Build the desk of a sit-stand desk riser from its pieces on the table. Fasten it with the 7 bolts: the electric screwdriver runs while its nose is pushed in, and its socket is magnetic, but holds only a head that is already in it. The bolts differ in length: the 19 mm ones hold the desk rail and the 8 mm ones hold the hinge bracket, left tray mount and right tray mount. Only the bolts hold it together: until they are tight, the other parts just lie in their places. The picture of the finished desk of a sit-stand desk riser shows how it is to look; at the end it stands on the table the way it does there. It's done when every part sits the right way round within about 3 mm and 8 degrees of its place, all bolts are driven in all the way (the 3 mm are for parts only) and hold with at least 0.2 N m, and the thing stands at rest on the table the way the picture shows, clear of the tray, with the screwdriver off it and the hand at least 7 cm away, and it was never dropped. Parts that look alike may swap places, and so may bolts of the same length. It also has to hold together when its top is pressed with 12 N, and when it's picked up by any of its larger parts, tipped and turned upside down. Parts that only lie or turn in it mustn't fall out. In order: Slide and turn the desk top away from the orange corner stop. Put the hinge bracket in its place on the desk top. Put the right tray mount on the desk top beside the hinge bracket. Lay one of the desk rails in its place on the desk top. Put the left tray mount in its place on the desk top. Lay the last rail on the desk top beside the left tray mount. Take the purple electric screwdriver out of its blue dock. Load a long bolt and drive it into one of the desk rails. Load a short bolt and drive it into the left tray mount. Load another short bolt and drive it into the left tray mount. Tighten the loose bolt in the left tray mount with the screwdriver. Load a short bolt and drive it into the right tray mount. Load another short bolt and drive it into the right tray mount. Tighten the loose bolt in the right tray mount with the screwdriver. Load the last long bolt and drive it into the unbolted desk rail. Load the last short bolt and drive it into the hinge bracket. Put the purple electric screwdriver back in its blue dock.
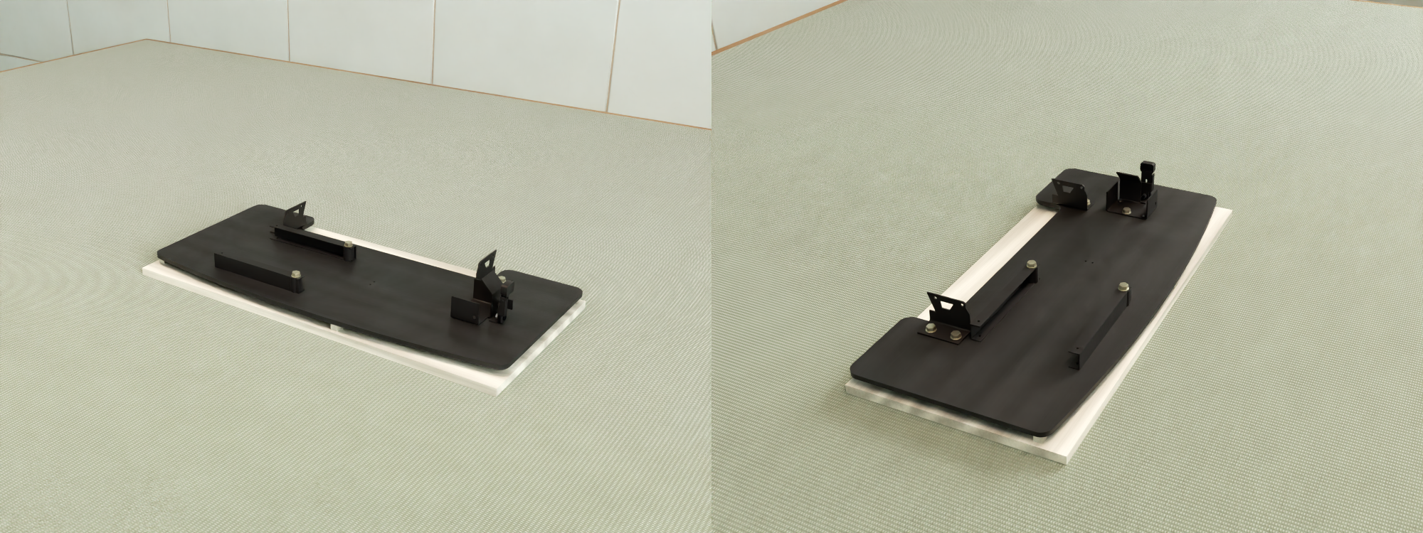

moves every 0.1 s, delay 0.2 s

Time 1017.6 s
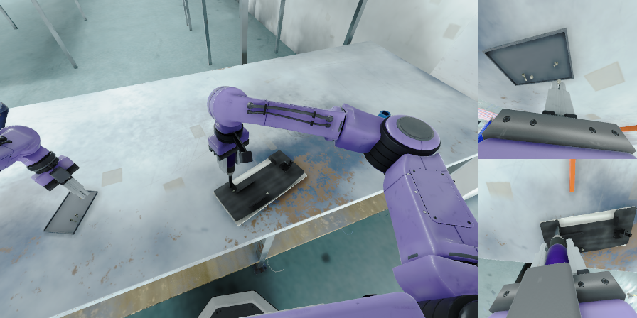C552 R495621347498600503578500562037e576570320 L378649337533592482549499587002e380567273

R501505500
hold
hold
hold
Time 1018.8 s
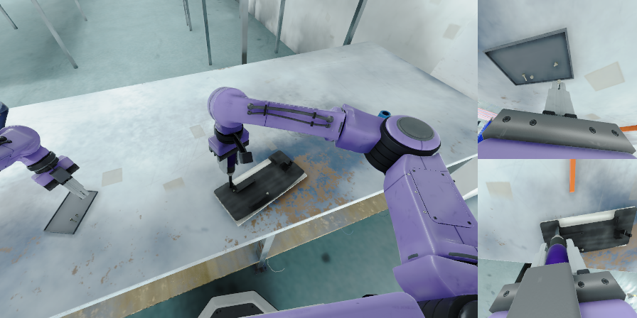C552 R496621347498600503578500562037e576570320 L378649337534592482549499587002e380567273

hold
hold
hold
R501505500
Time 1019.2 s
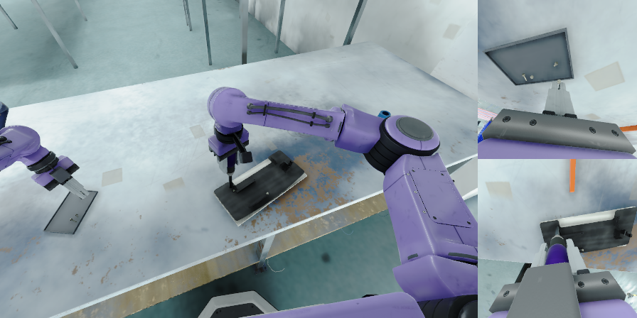C552 R495621347498600503578500562037e576570321 L378649337534592482549499587002e380567273

hold
R501505499
hold
hold
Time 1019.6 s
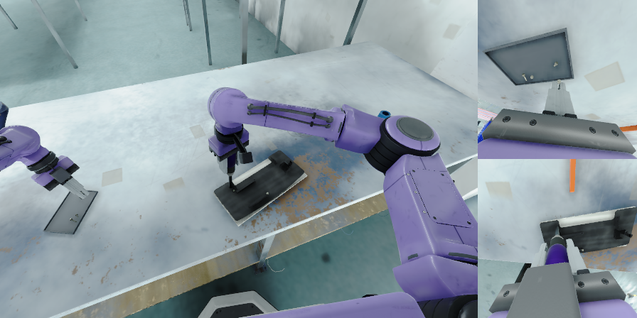C552 R496622347498600503578500562037e576570321 L378649337534592482549499587002e380567273

hold
hold
hold
hold
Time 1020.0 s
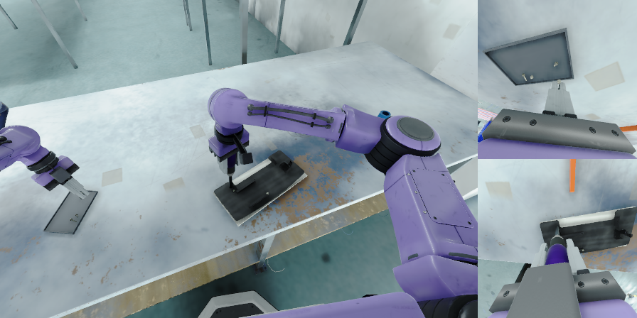C552 R496622347498600503578500562037e577570320 L378649337534592482549499587002e380567273

hold
R500505500
hold
hold
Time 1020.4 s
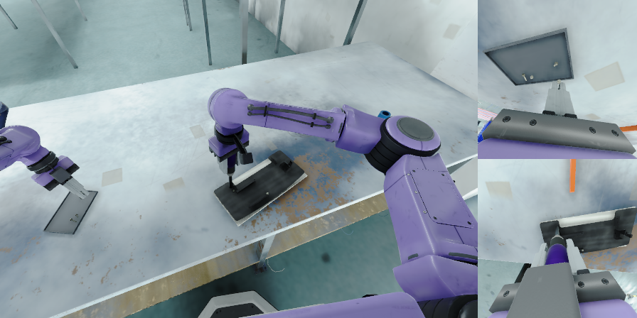C552 R496622347498600503578500562037e577570320 L378649337534592482549499587002e380567273

hold
R500505500
hold
hold
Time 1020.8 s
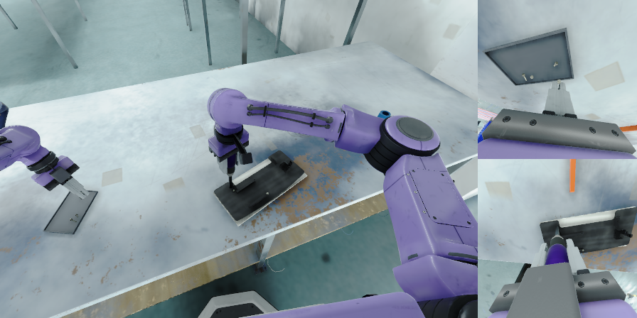C552 R495622347498600503578500562037e576570321 L378649337534592482549499587002e380567273

hold
hold
hold
hold
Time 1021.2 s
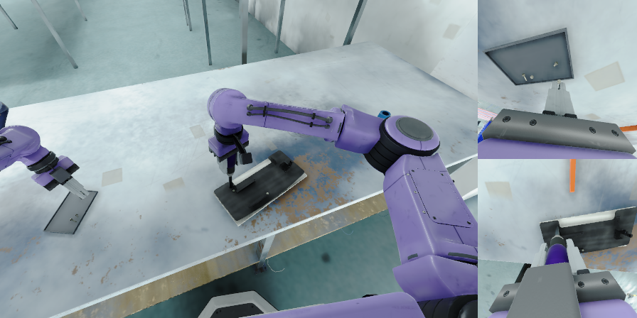C552 R495622347498600503578500562037e576570321 L378649337534592482549499587002e380567273

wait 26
R500503499
R500499499501500499500
R498498496503500498500
R495499493505500496500
R493501491507500494500e487495502
R491502489508500493500
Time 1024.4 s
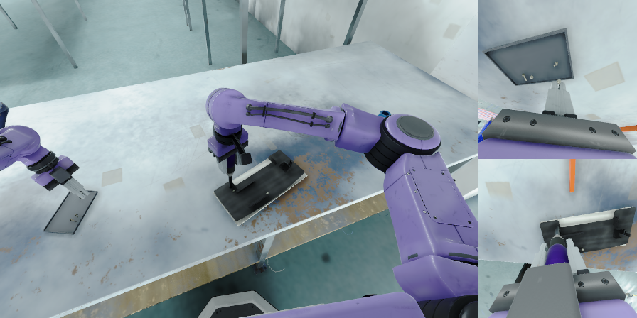C552 R495621346499600505578498562037e576570320 L378649337534592482549499587002e380567272

R491503488509500492500
R491503488509500492500
R491504488510500492500
R491504488510500493500
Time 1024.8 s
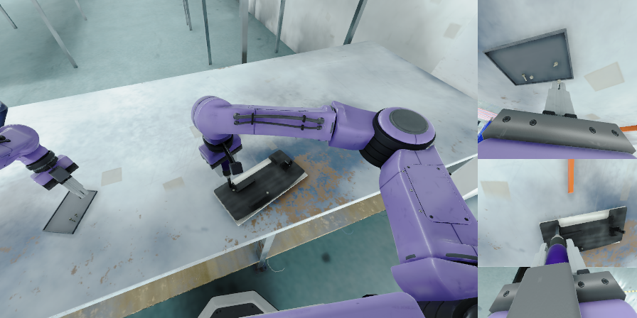C552 R493620344506599513578487562037e572566321 L378648337533593482549499587002e380566272

R491504488510500493500
R490504488510500492500
R490505488510500492500e475493499
R491505488509500493500
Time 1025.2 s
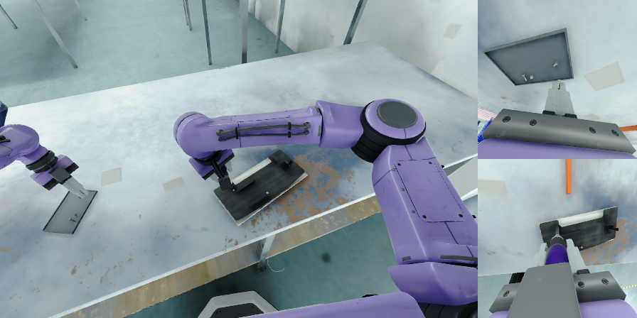C552 R490621340516595526576472559037e565562321 L378648337533592482549499587002e380566272

R492505489509500493500
R492505489509500493500
R493504490508499494500
R495501493
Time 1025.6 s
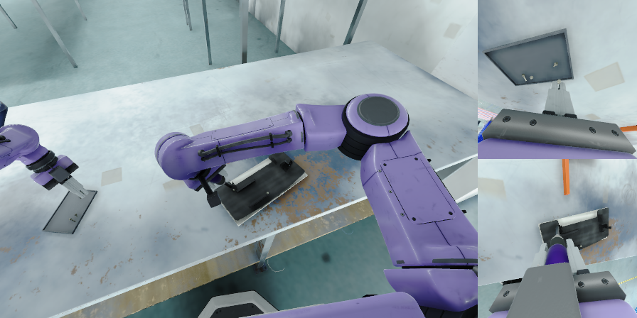C552 R487623336524590537573458555037e557559320 L378648337534592482549499587002e380566272

R497498496503500498500
R499495498
R501491501499500501500
R504486504496500503500
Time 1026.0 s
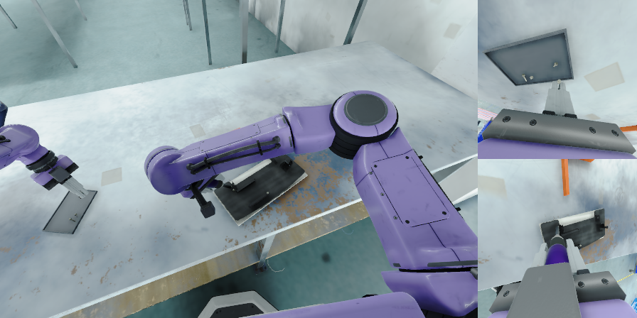C552 R485623334528586542570452552037e551557319 L378648337534592482549499587002e380566272

R509484510490500508500e530505505
R517485516483500513500
R523488521477500517500
R526490525474500520500
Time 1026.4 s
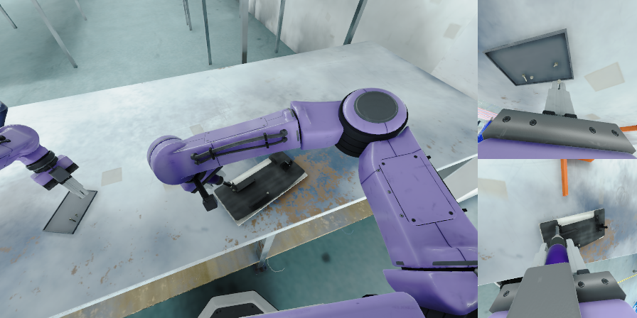C552 R487620335524590537572458555037e554556320 L378649337534592482549499587002e380567272

R524491523476500519500e550527498
R519492518481501515500
R513494512487500510500
hold
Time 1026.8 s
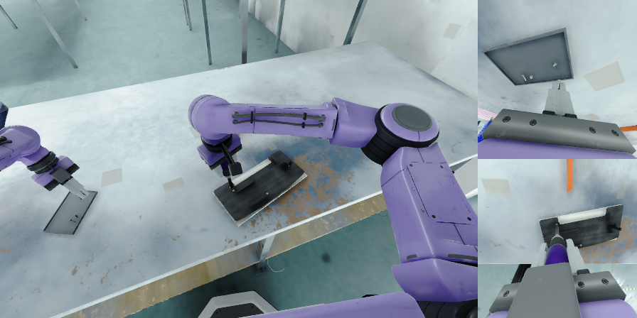C552 R493618342508599514577485562037e571564321 L378649337533592482549499587002e380567272

R503498503497500503500
hold
hold
hold
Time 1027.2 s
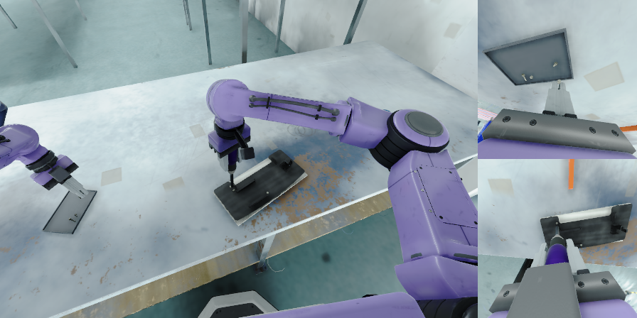C552 R497616345499600502578499562037e577567320 L378648337534592482549499587002e380566272

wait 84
R501499498
R503499497
R504500495
R505500495
R504502496
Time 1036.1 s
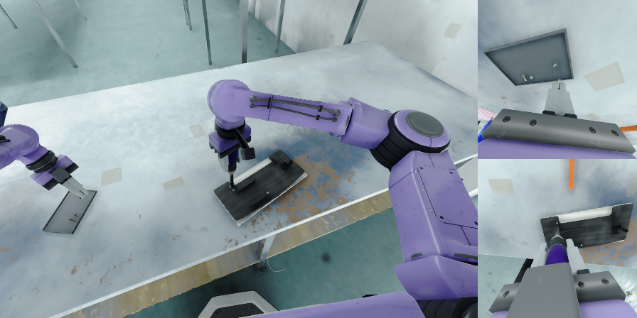C552 R497616345498600502578500562037e578567320 L378648337534592482549499587002e380566272

R502504497
R501505498
R501505499
R501504500
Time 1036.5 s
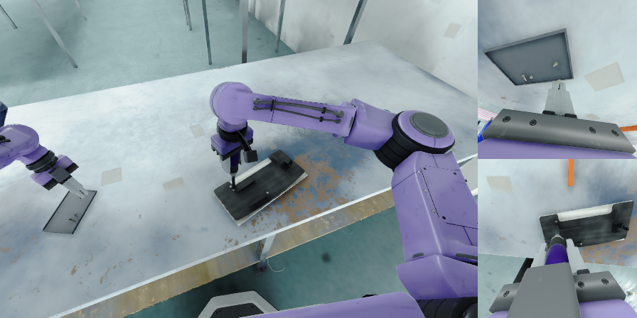C552 R498616344498600502578500562037e579567319 L378648337534592482549499587002e380566272

R500504500
R500505500
R500506500
R500507499
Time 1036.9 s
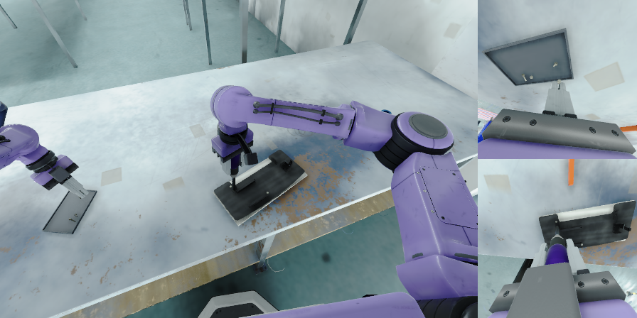C552 R498618344498600502578500562037e579568319 L378648337534592482549499587002e380566272

R500508499
R500507500
R500506500
hold
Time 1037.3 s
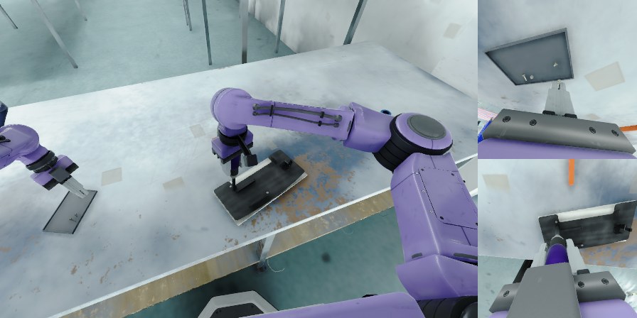C552 R498620344499600503578499562037e579568320 L378648337534592482549499587002e380566272

hold
hold
R500504500
hold
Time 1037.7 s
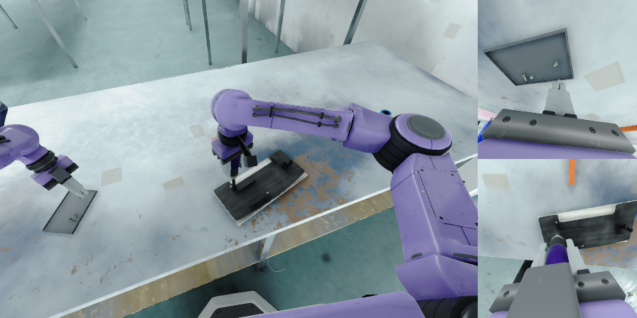C552 R498620344498600503578500562037e579569320 L378648337534592482549499587002e380566272

hold
hold
Re499506500
R500504500 Le501498501
